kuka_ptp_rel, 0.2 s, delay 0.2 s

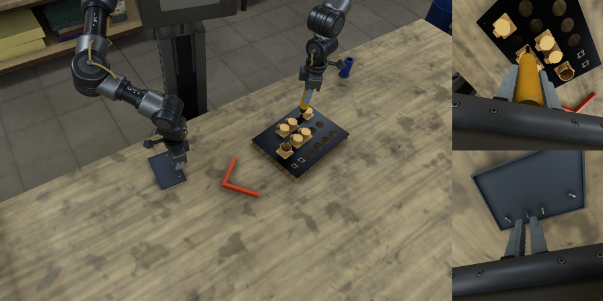R joints 75 20 -102 80 -71 -11 55, 538 -176 36, 0 0 -100, -100 -7 0, 10. L joints 110 39 -126 108 -64 8 40, 503 313 203, 0 0 -100, 90 -43 0, 30. Torso joints 773. Base. Camera 1242 -256 1047, -56 21 -80, 31 95 3

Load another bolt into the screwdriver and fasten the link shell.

R: PTP_REL {A1 -0.33, A2 0.65, A3 -0.20, A4 -0.47, A5 0.61, A6 0.00, A7 -1.13}
R: GRIP(9.8)
L: PTP_REL {A1 -0.50, A2 0.17, A3 -0.09, A4 0.14, A5 0.25, A6 -0.56, A7 -0.03}
L: GRIP(0.0)
